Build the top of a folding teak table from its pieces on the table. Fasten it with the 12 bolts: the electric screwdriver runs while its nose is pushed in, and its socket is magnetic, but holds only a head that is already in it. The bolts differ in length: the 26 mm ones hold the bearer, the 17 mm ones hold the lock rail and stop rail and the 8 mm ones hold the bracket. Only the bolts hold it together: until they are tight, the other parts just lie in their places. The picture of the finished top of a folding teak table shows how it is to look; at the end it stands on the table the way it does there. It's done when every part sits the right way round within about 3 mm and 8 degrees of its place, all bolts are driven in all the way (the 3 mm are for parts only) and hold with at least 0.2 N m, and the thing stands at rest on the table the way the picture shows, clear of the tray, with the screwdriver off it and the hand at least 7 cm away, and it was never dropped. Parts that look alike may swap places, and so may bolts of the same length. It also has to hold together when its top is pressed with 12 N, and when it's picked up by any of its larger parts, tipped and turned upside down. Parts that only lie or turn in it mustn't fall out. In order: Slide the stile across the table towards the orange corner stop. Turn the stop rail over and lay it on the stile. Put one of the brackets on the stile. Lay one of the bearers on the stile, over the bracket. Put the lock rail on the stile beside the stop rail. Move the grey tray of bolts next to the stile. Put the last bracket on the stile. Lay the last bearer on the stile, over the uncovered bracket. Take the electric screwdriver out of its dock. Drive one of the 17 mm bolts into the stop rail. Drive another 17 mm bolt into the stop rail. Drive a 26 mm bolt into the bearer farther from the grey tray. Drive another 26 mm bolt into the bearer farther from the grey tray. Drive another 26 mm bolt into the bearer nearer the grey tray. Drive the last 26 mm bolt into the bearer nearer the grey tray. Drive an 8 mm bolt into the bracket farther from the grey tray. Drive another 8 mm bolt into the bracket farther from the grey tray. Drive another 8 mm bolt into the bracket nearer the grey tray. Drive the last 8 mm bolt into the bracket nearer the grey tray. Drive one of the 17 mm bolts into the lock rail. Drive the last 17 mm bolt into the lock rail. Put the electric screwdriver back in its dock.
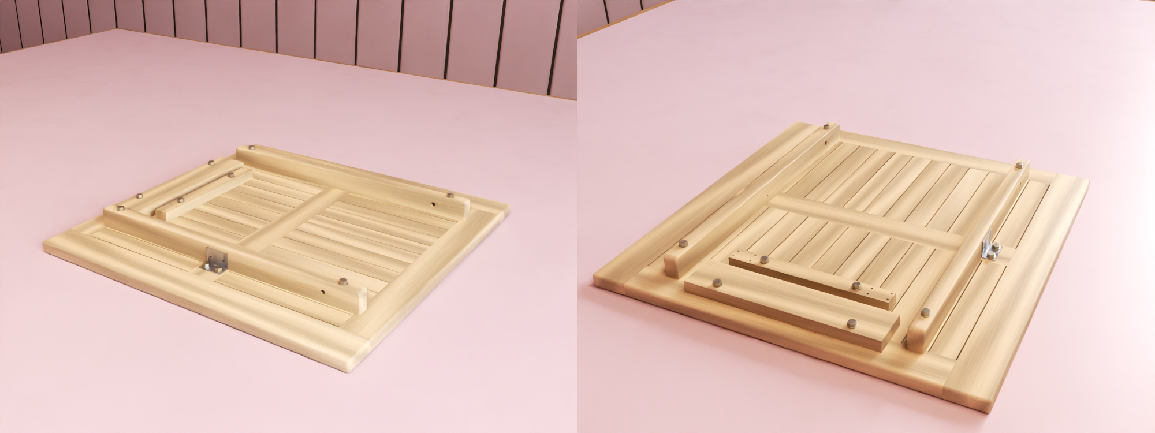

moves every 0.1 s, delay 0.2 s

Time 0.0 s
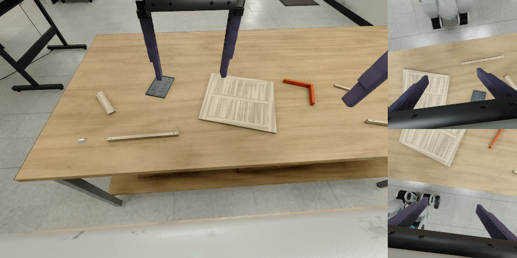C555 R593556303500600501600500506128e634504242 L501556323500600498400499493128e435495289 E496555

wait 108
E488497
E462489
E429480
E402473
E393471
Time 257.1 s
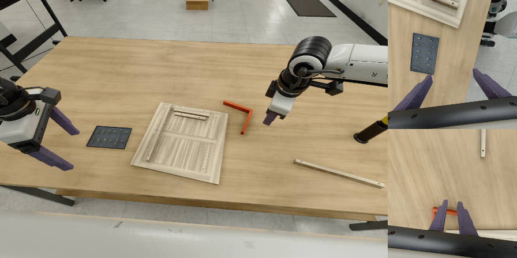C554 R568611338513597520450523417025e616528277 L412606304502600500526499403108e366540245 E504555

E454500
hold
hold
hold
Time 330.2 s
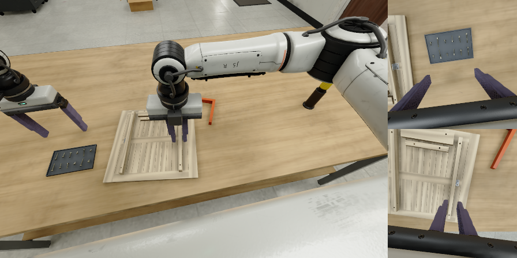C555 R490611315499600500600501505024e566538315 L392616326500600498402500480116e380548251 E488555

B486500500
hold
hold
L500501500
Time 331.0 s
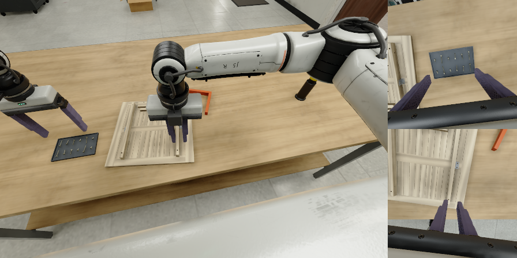C554 R490611316499600500600501505024e566538316 L392615327500600499402500480116e379549252 E488555

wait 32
R501500500500500500540
R508498504500502499500 L498499503
R518496509501505498500 L497498506
R531494515502509496500 L498499505
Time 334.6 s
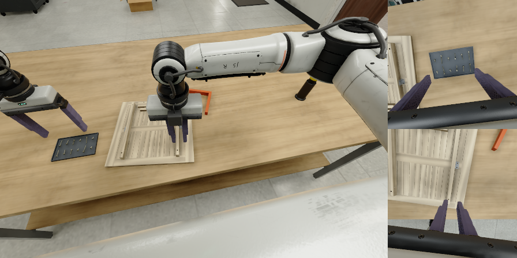C554 R490611316499600500600501505024e566538316 L392616326500600498402500480116e379549252 E488555

R543492520503512495500 L499500502
R547491523503513494500
R547491525503513494500
R547491526503512494500
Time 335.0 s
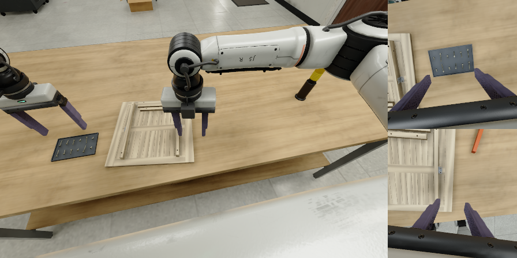C555 R500609321504600502600497495064e575535315 L391615328500600498402500480116e380548254 E488555

R547492527504513494500
R546492526505513494500
R546491526505513494500
R546491526505512495500
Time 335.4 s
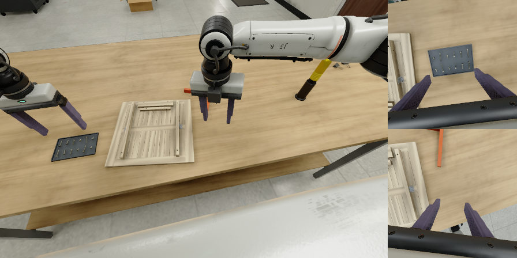C554 R524605333514599506595489473064e588532312 L391615328500600499402500480116e380548254 E488555

R546491527505512495500
R547491527506513495500
R548491527506513495500
R547490526506512495500e514493491
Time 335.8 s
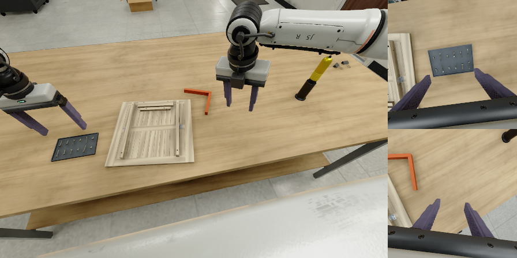C555 R541601344521597510589485456064e597530308 L391615328500600499402500480116e380548254 E488555

R545490526506512495500
R546490525507512495500
R548491523507512495500
R548491523508512495500
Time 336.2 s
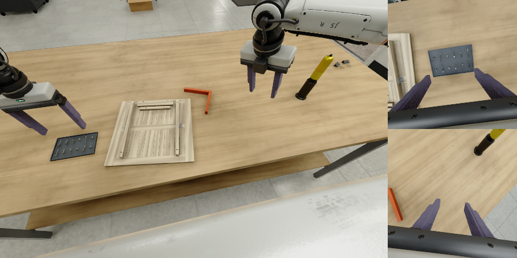C555 R564595357531594513576484437064e604526304 L391614328500600498402500480116e380548254 E488555

R548490524508512495500
R547490525508511496500
R547491526508511496500
R549492525509511496500
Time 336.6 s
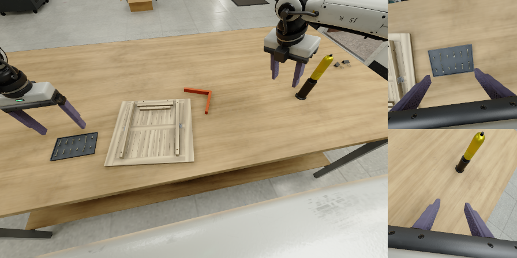C554 R586591367540590516562487422064e609526300 L391614328500600499402500480116e380548254 E488555

R549492525509511496500e503497498
R546492524509510496500
R539493522509509496500
R527496515506507497500
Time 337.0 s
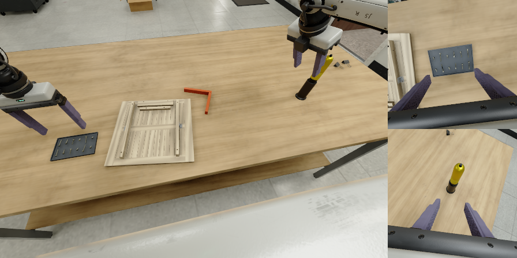C555 R607589379548586519547494412064e611527299 L391615328500600498402500480116e380548254 E488555

R513496509
R504497504502501499500
R501498501
hold
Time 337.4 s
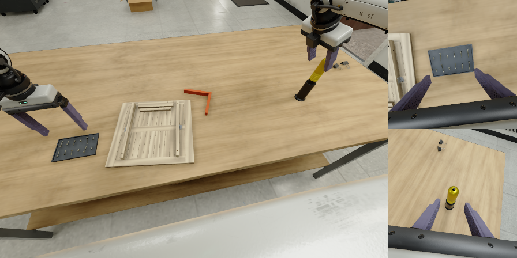C555 R620587385553582521537500407064e609528300 L391616328500600498402500480116e380549254 E488555

hold
hold
hold
hold
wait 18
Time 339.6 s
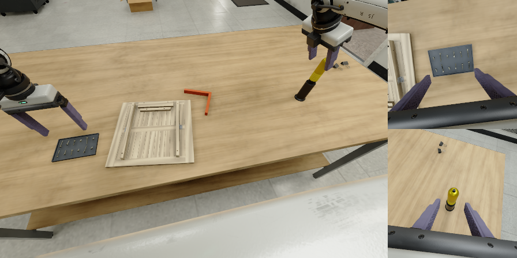C554 R620587386554581522537501407064e609528300 L391616328500600499402500480116e380549254 E488555

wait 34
R500501501 L498502497500499500460
R503505502 L490509486501496500460
R506511503 L483516476501493500460
R511517504 L483520477501493500500
R514522506 L489522484501495500460
R514524506 L494521492500498500460
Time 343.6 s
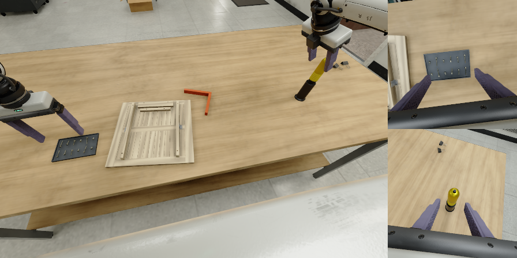C555 R621589386554582522537501407064e609529300 L387620323500600499403500474109e377550247 E488555

R511521506 L497517497500500500460
R510516505 L499510499500500500460
R509513503 L500503500500500500460
R507510502 L501499500500500500460
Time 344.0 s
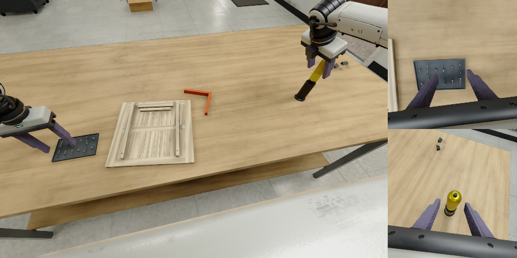C555 R627599389554582522537500407064e608533302 L383628318500600500405500470076e375552243 E488555

R505507502 L501499500500500500475
L500500500
R500501500
R500500500500500500460
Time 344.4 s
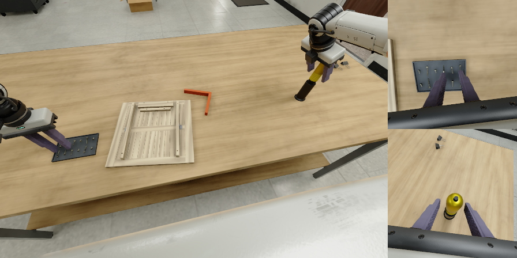C555 R630603390554582522537501407064e607535302 L383629318500600500405500470023e375552243 E488555

R500500500500500500460
R500500500500500500460
R500500500500500500460
R500500500500500500460
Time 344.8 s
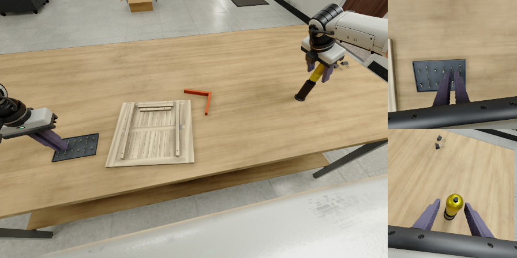C554 R630604390554582522537501407063e607535302 L383629318500600500405500470011e375552243 E488555

hold
hold
hold
hold
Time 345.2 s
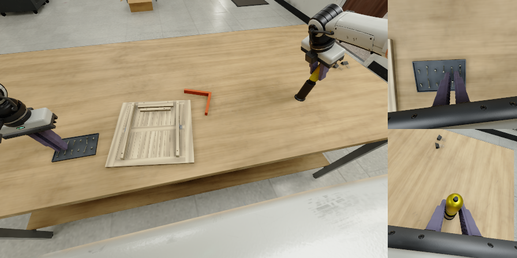C555 R630604390554582522537500407033e607535302 L383629318500600500405500470011e375552243 E488555

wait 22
L500503499
L500509498
L499512498
L500510499
L500506500
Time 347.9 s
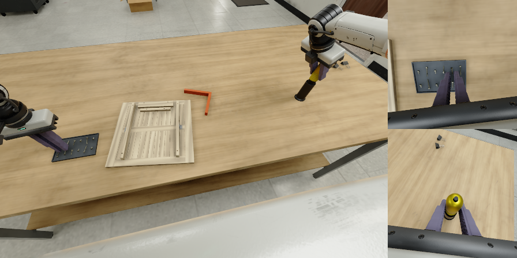C555 R630604390554582522537500407033e607535302 L383631318500600500405500470011e375553242 E488555

L500503500
hold
hold
L500500500500500500496
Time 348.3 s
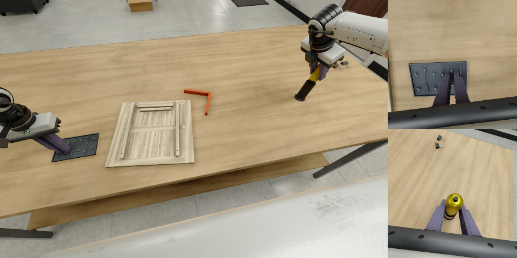C555 R630604390554582522537500407033e607535302 L383634318500600500405500470011e376554242 E488555

hold
L500500500500500500496
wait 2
L500500500500500500497
hold
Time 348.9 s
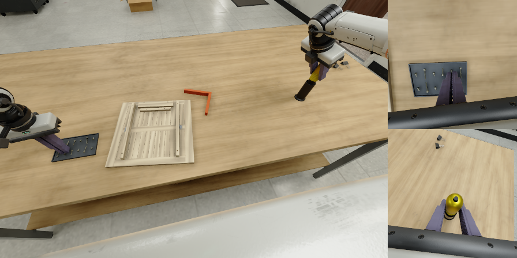C555 R630604390554582522537500407033e607535302 L383634318500600500405500470003e376554242 E488555

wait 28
R500498500
R500494500 L500492499
R500489501 L500482499
R500481500 L501471500500499499500
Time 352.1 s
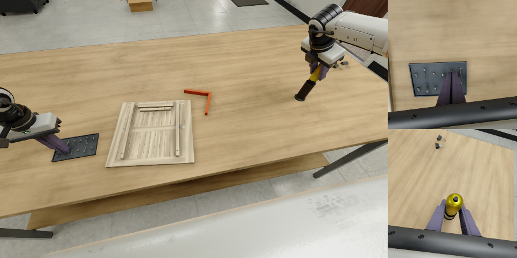C555 R630603390554582522537500407033e607535302 L383634317500600500405500470002e376554242 E488555

R501473500 L506467501500497497500
R500464500 L517474503499492491500
R499457501 L530486504497488484500
R498455501 L539494505496485480500
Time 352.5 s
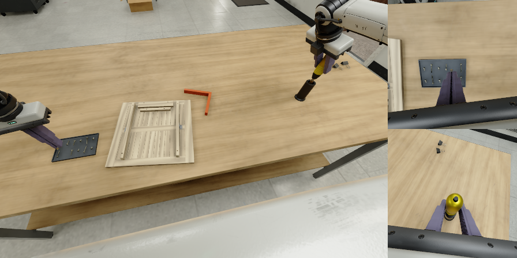C555 R630594390553582522537501407033e607532302 L385621318503600501406503467002e374550241 E488555

R496457499500499500500 L544496505495483479500
R486468494499496500500 L546496504493482479500
R473482488499494501500 L545495503492483478500
R461493485498492502500 L545495503491484478500
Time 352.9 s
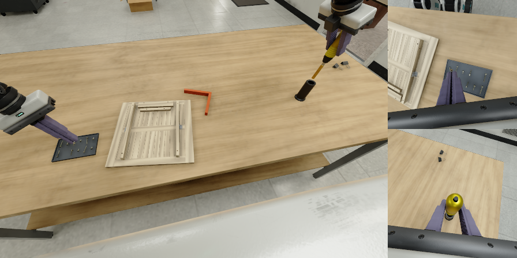C555 R629576390553582523538501408033e607525301 L403618320532595498421526445002e376552245 E488555

R453498484498490502500 L545494503490485479500
R449500482498489502500 L545495504488485479500
R448501480498489502500 L545495506487486479500
R449502481498489503500e500496498 L543495506486487479500
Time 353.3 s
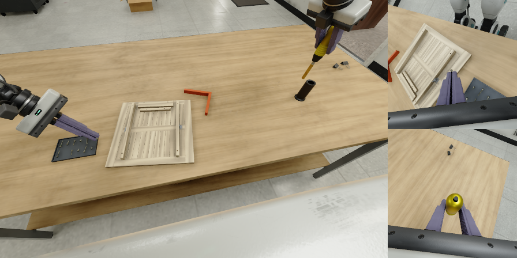C555 R611573384548583528551500414033e611523298 L423615321561579496447537424002e379557247 E488555

R450502482498489502500 L542494506486488479500e513518509
R450500483498489502500 L541493506485490479500
R449499484498489502500 L540492506483491479500
R450500483498489502500 L541493504482492479500
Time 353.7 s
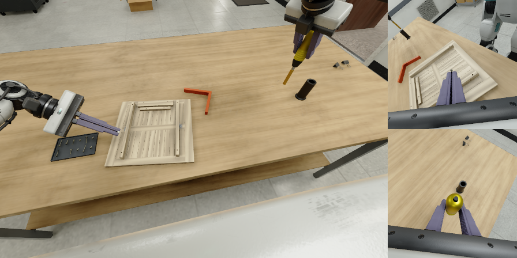C555 R589573375540585534565499424033e612521296 L442612324583555495475531408002e385565251 E488555

R451498482499488502500 L541492504482493480500
R450497481499488501500 L536492504484495482500
R449498482499489501500 L530493504487497485500
R448498483499489501500 L517496503492498490500
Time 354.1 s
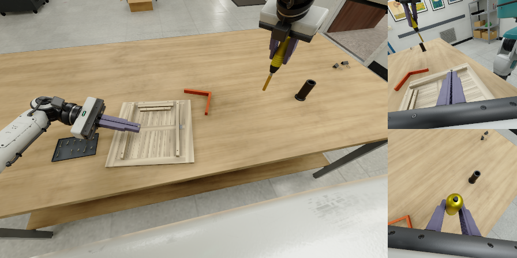C555 R568572368532587538577500436033e609519299 L460609326597525494491510401002e394573256 E488555

R449497482500489501500 L506499501496499496500
R450497482501489501500 L501499500
R451498482501488501500
R451498481500488501500
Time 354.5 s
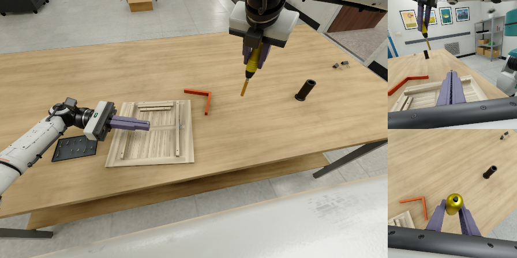C555 R545572360525587543586500450033e600518304 L466608327599513495495500400002e400577258 E488555

R451497479500488500500
R450496480501489500500
R449496483502489501500
R450498484502488501500
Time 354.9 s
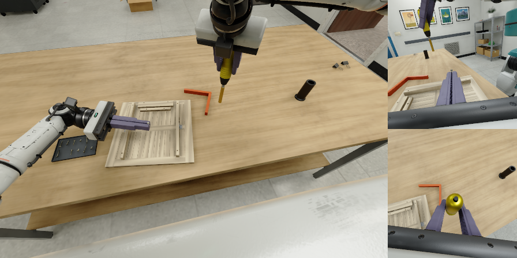C555 R524571351516587547594501466033e589516309 L466608327599513494494500400002e399577258 E488555

R452499483501488500500
R452499482502489500500
R451498482502489500500
R451498482502489500500
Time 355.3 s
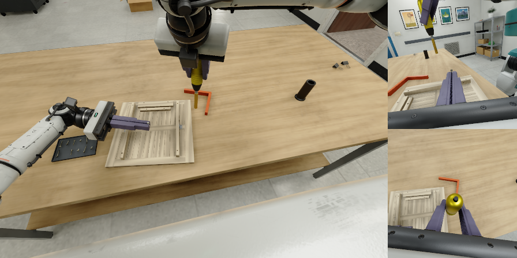C555 R502570344508586551598502483033e574514313 L466608327599513494494500400002e399577258 E488555

R450498483503489500500
R450498483503488500500
R452499482503489500500
R461500485503491500500
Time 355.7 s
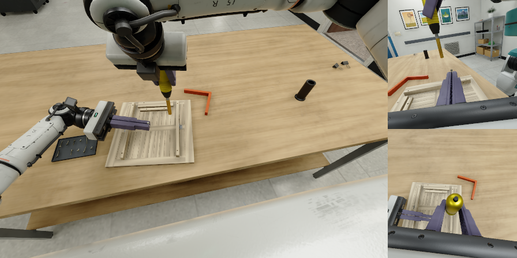C555 R480570336499584555600501499033e557513313 L466608327599513494494500400002e399577258 E488555

R471501490502493500500
R484501495501496500500
R495501498
hold
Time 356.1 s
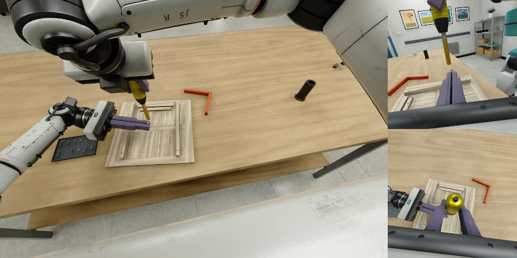C555 R465571330493582557599500512033e543512311 L466608327599513494494500400002e400577258 E488555

hold
hold
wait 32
R499502499
R499505498
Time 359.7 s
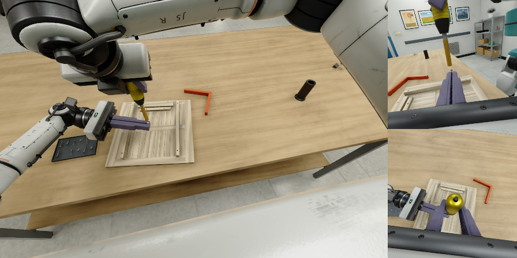C555 R464571330493582557599500512033e542513310 L466608327599513494494500400002e399577258 E488555

R500507498
R501505499
R500503499
R499501499
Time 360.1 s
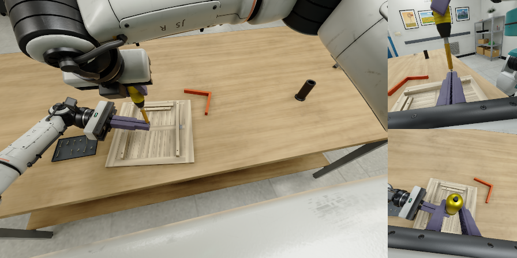C555 R464573330493582557599500512033e542514310 L466608327599513494494500400002e399577258 E488555

hold
R502500499
R503500499
R502499501
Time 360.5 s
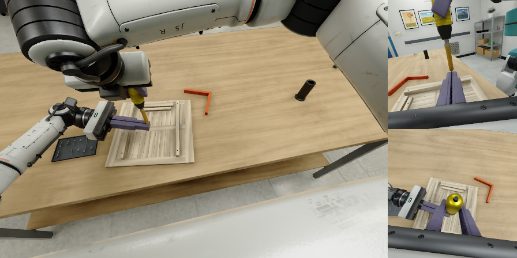C555 R464574329493582557599500512033e541514311 L466608327599513494494500400002e399577258 E488555

hold
R498499501
hold
R499500499
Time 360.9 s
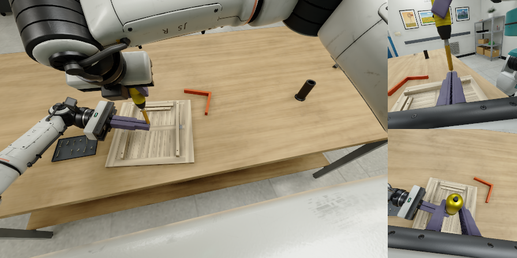C555 R464574330493582557599501512033e542514311 L466608327599513494494500400002e399577258 E488555

hold
R501500499
R500499499500493501500
R499499499500482501500
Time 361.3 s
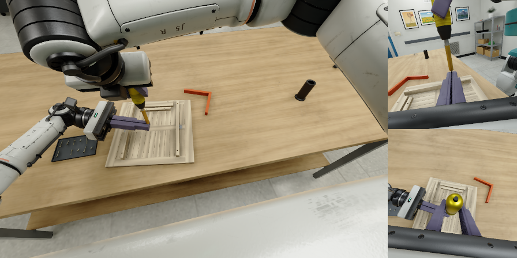C555 R464574330493582557599500512033e542514311 L466608327599513494494500400002e399577258 E488555

R498499499500475500500
R498500499500473500500
R498500499499473500500
R498500498499473500500
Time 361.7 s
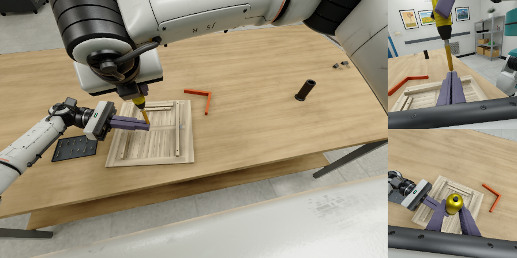C555 R464574329477581553592500539033e550515313 L466608327599513495494500400002e399577258 E488555

R498500498500473500500
R498500497500473500500
R498500498500473500500
R499500498500472500500
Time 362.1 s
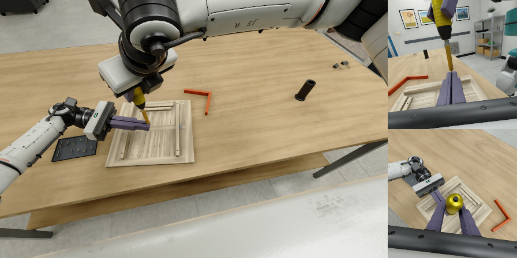C555 R463574328458582539569500573033e564518314 L466608327599513494494500400002e399577258 E488555

R500499499500485501500
R500500501500507500500
R500499501500523500500
R501499501500528500500
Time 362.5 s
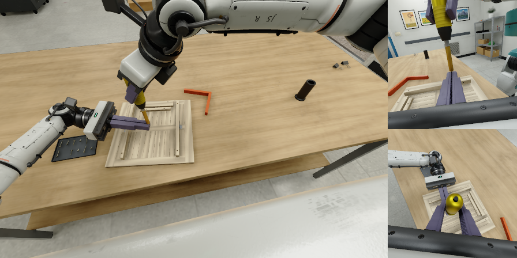C555 R463574328448581526547501588033e573522314 L466608327599513495494500400002e399577258 E488555

R502499501500521500500 L500500500
R501499501500510500500
hold
hold
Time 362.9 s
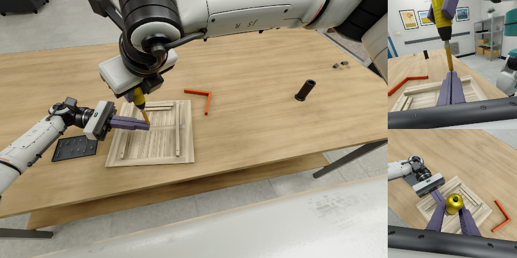C554 R463574328460582541572500570033e564518315 L466608327599513494494500400001e400577258 E488555

hold
hold
hold
hold
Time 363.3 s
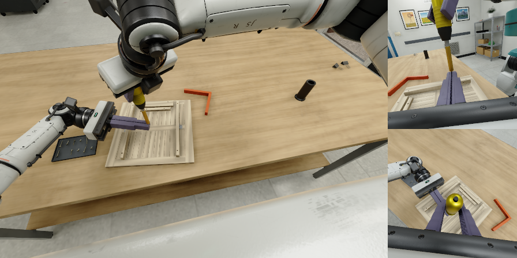C555 R463574329460582542573501568033e564518314 L466608327599513494494500400001e399577258 E488555

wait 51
L500500500500500500514
L500500500500500500508
R500500500
hold
hold
